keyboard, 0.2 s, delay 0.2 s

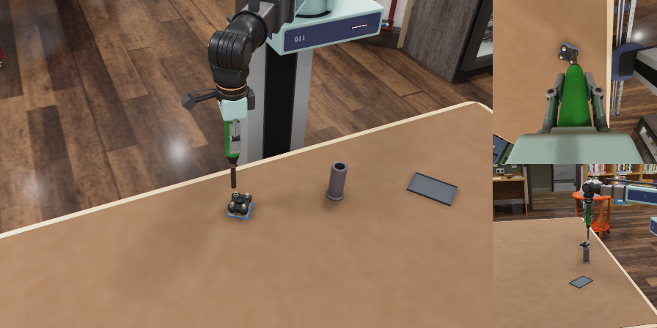R -29 677 853, 0 100 0, -22 0 97, 33. Base. Camera 879, 0 66 75, 100 0 0

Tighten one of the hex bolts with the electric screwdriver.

> d3 f6 x10
